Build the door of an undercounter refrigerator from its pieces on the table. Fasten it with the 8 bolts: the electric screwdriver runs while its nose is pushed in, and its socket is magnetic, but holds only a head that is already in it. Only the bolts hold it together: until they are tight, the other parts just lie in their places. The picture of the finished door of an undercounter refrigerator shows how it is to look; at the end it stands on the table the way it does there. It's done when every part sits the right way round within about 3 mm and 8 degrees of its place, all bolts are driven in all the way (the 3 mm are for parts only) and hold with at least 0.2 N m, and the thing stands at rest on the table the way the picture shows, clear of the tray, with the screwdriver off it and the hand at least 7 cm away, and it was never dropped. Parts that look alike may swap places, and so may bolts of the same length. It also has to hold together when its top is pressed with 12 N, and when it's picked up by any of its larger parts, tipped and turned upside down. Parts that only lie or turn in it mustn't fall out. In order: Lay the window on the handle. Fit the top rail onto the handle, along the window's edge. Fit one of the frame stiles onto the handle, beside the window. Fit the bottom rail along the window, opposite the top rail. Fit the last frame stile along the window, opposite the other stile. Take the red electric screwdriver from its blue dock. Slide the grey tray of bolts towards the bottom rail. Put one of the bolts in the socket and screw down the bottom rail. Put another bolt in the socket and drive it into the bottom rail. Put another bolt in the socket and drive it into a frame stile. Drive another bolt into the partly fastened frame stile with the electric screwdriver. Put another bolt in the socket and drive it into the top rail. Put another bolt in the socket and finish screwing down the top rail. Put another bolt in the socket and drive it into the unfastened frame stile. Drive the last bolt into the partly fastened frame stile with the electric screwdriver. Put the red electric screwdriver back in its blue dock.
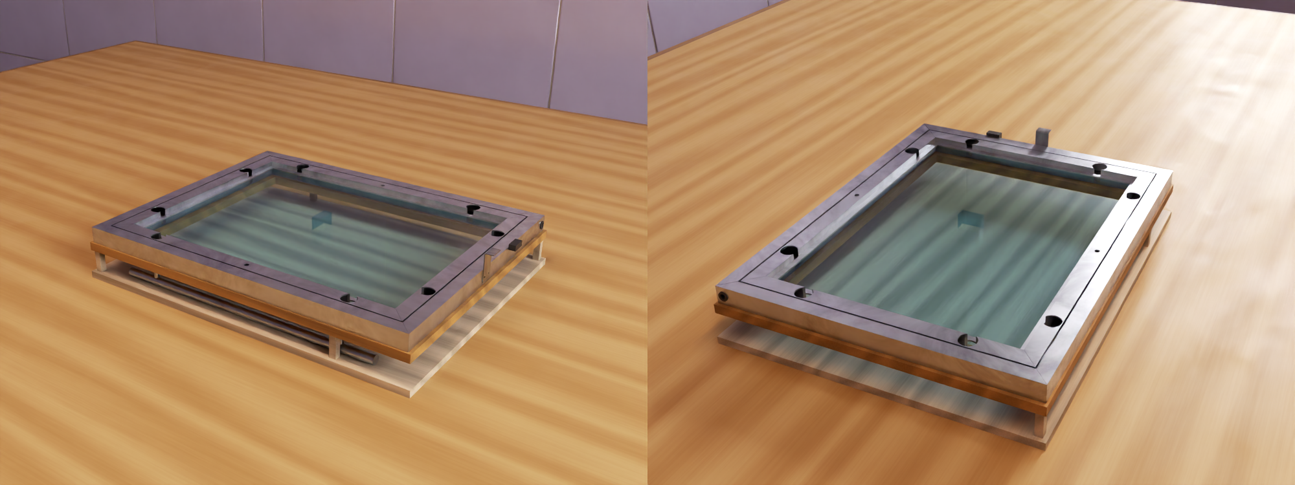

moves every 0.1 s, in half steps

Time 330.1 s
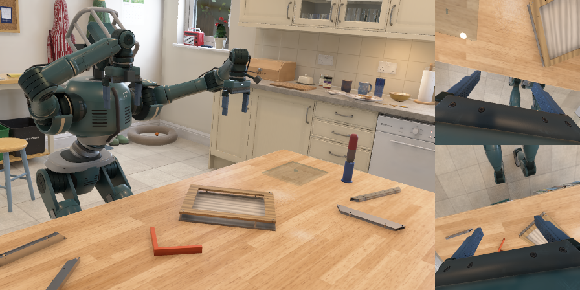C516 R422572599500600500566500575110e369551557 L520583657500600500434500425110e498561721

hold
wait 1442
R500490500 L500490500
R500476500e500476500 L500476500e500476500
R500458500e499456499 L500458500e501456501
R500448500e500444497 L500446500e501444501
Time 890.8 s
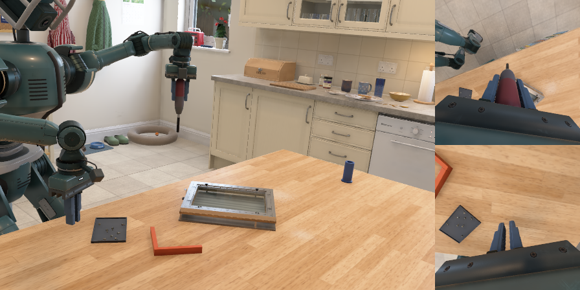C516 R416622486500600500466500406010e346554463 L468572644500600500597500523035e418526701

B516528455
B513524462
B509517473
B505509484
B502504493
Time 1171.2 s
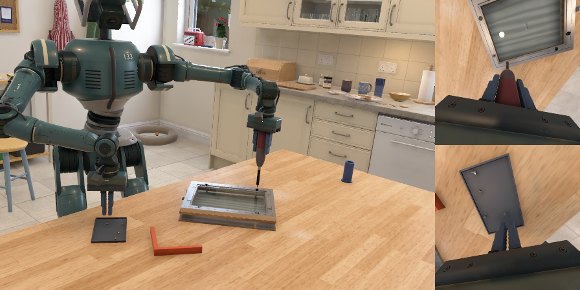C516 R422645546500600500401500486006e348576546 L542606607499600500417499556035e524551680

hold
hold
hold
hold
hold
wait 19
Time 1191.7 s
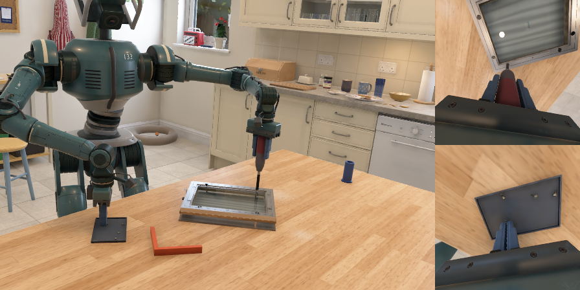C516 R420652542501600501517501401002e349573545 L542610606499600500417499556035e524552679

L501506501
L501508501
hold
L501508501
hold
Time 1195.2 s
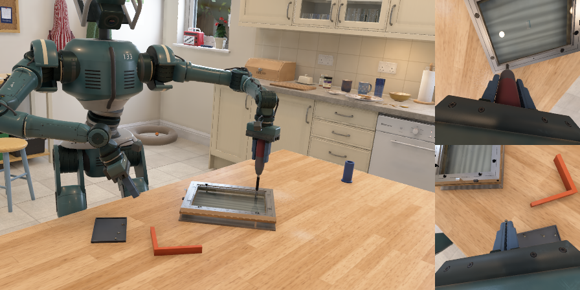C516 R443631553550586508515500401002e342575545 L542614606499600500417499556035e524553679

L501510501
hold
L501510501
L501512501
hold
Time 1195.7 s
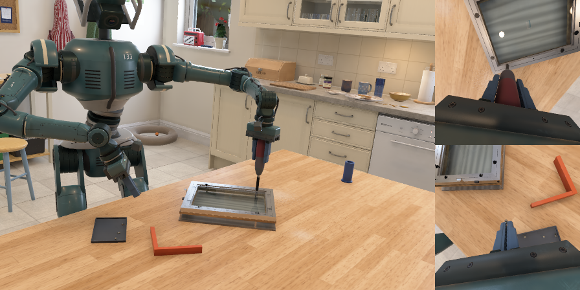C516 R444631553550586508515500401002e342574545 L542614606499600500417499556035e524553679

hold
L501512501
hold
hold
hold
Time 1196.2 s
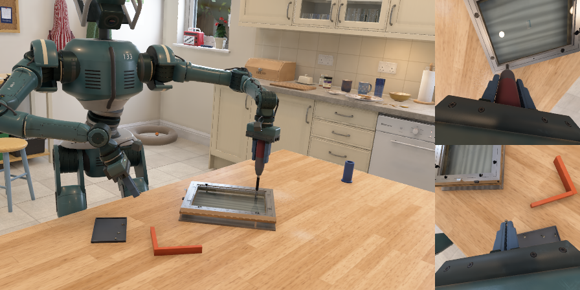C516 R444631553550586508515500401002e342574545 L542614606499600500417499556035e524553679

hold
hold
hold
L501512501
hold
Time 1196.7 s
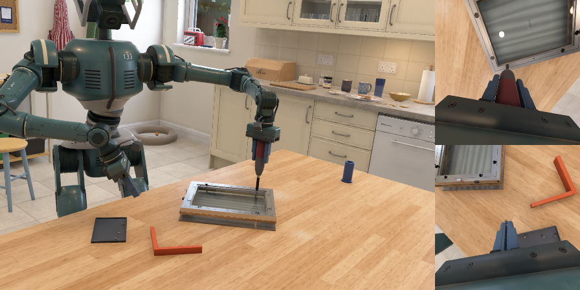C516 R444631553550586508515500401002e342574545 L542614606499600500417499556035e524553679

hold
hold
hold
hold
hold
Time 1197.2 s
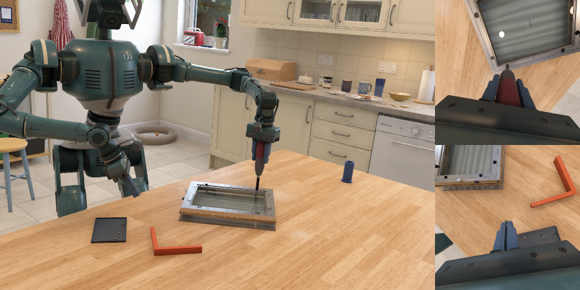C516 R444631553550586508515500401002e342574545 L542614606499600500417499556035e524553679

hold
hold
L501512501
hold
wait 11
L501510501
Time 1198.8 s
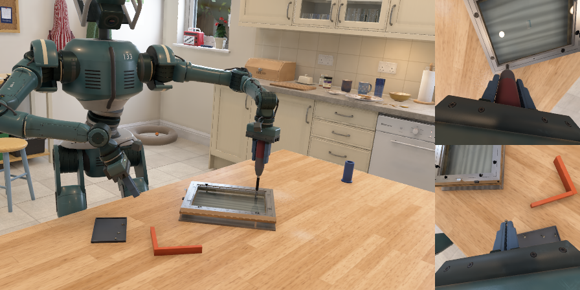C516 R444631553550586508515500401002e342574545 L542614606499600500417499556035e524553679

L501502501
L501492501
L499470501
L496450498500500500500
L480436486498502507500
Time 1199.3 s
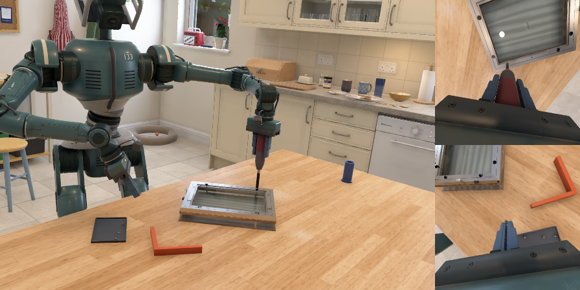C516 R444631553550586508515500401002e342574545 L542607606499600500417499556035e524552680

L462446469496504514500
L440466454496506520500
L423484443494506524500
L415494437491508526500e501506456
L415494434491508526500
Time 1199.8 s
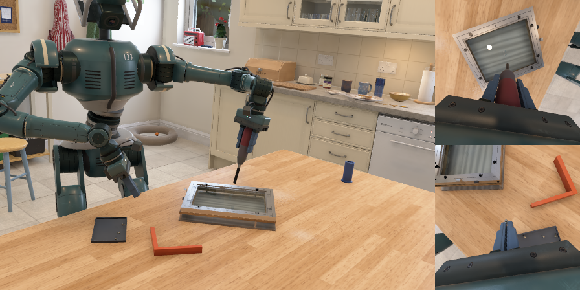C516 R444631553550586508515500401002e342575545 L524601593479598496422486561035e525552671

L415494434493508528500
L415494434493508528500
L418496434493508528500
L416496435493508528500e489514446
L417494437491506526500
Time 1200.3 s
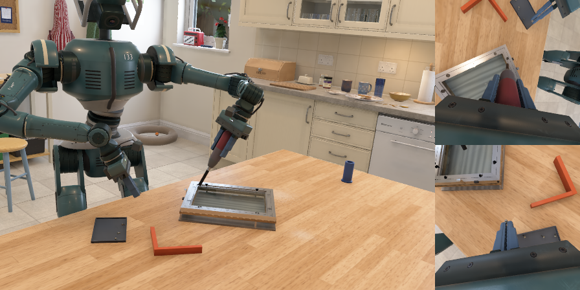C516 R444631553550586508515500401002e342575545 L501600575455589492432471568035e523556656

L417492437491506526500
L417492437493508528500
L417490437493508528500
L423494443493506525500e476520449
L431498452492506521500
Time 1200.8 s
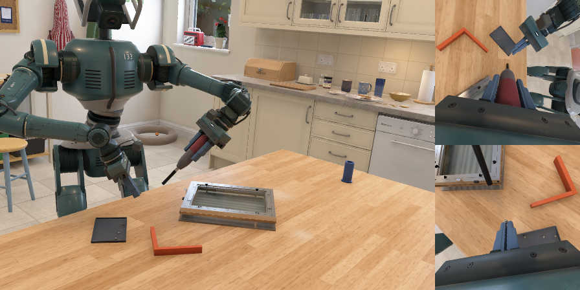C516 R444631553550586508515500401002e342574545 L480599559435575491445461574035e517562641

L444508464495504515500
L456518478497502508500
L469522490
L480518496
L489508499
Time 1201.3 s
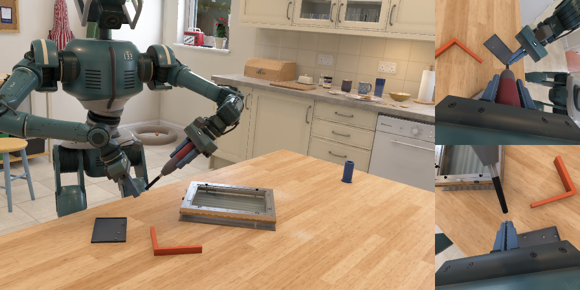C516 R444631553550586508515500401002e342574545 L470603555431571490448460576035e513566636

hold
R500500500 L500498500500500503500
hold
hold
hold
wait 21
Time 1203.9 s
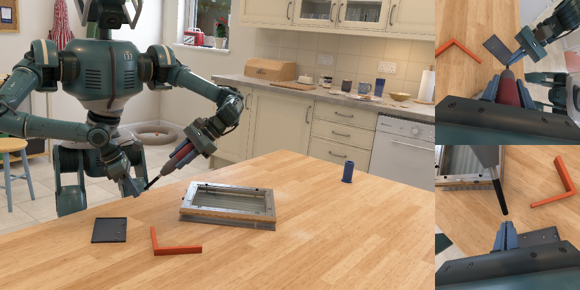C516 R444631553550586508515500401002e342574545 L470603555430571490449460576035e513567636

L499502501
L494506502
L491508502
L492508499
R500498500 L494506500
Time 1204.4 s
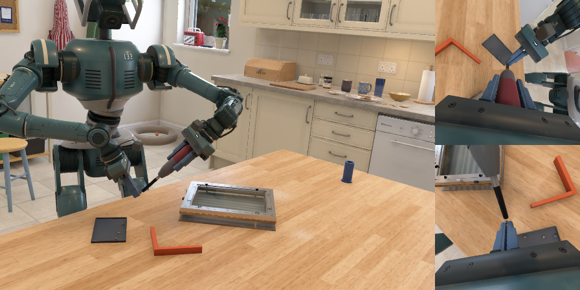C516 R444631553550586508515500401002e342574545 L469605555430570490449460576035e513568636

L494504500
L496502501
hold
L499500501
hold
L497500500
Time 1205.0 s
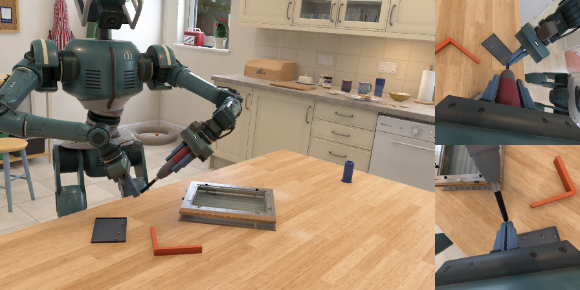C516 R444631553550586508515500401002e342574545 L468606555430571490449460576035e513569636

Le501494499
hold
hold
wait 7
L497500500503498500500
L497500500506494500500
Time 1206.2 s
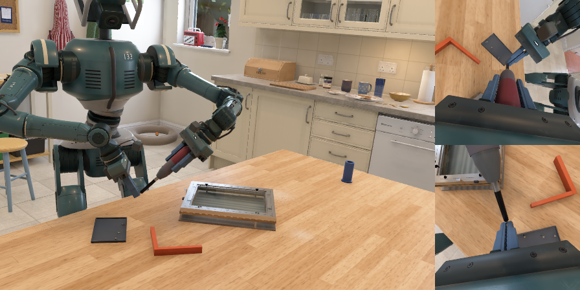C516 R444631553550586508515500401002e342574545 L467606555430571490448459575035e513568636

L497500500510488502500
L497500500517482504500
L497500500522478504500
L497500500525476504500
L497500500525474504500
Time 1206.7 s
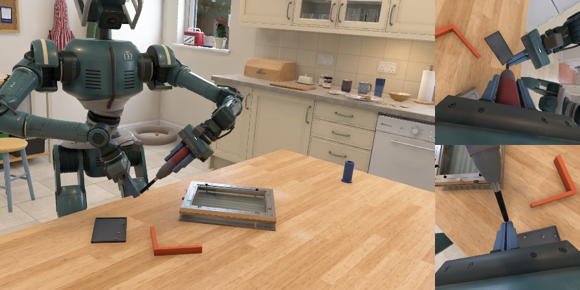C516 R444631553549587508515500401002e342574545 L467606555430571490438447558035e513567636

L499500501527474506500
L499500501527472506500
L499500501528472505500
L497500500527474503500
L499500499525474504500
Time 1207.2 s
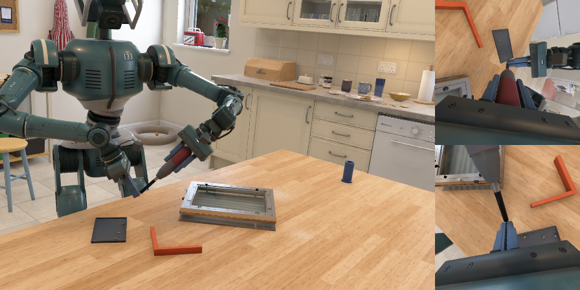C516 R444631553549587508515500401002e342574545 L468607555430571490430434528035e513566636

L499500499527474506500e503490497
L499500499527472506500
L499500499527472503500
L499500501527472503500
L497500503525474504500
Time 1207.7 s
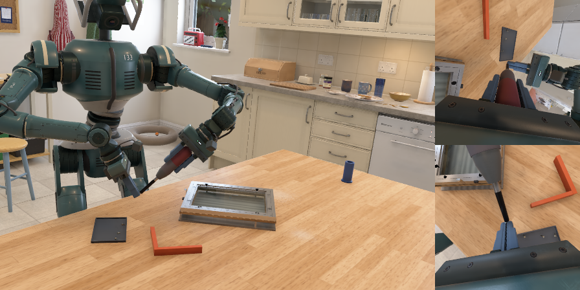C516 R444631553549587508515500401002e342575545 L468607555430571489429429493035e514564636

L499500501525474504500
L497500500525476504500
L497500500522478504500
L497500500515484502500
L497500500510490502500
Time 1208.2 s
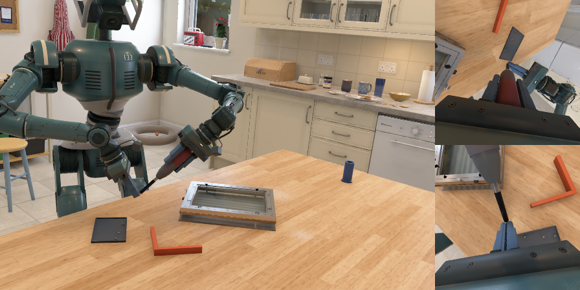C516 R444631553549587508515500401002e342575545 L468607555430571490436432465035e514563636

L497500500504494502500
L497500500501498501500
hold
hold
hold
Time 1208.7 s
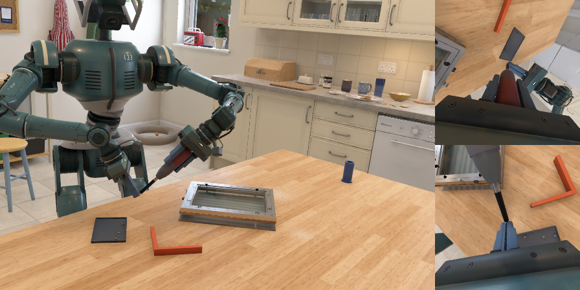C516 R444631553549587508515500401002e342575545 L468607555430571489437432462035e514563636

hold
hold
hold
hold
hold
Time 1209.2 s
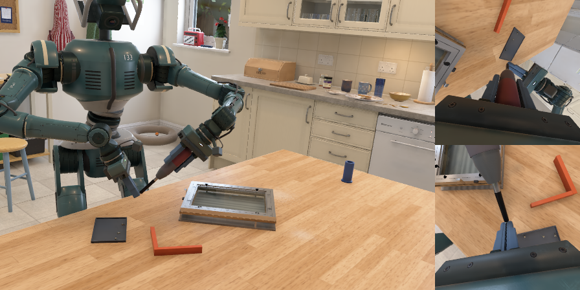C516 R444631553549587508515500401002e342575545 L468607555430571489437432462035e514563636

hold
hold
hold
hold
hold
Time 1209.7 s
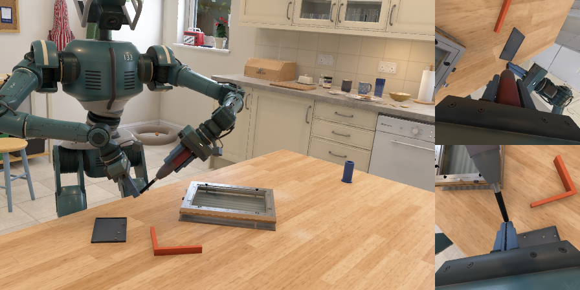C516 R444631553549587508515500401002e342575545 L468607555430571489437432462035e514563636

hold
L499500501497504500500
L496500501494506500500
L496500501489512499500
L496500501482518497500
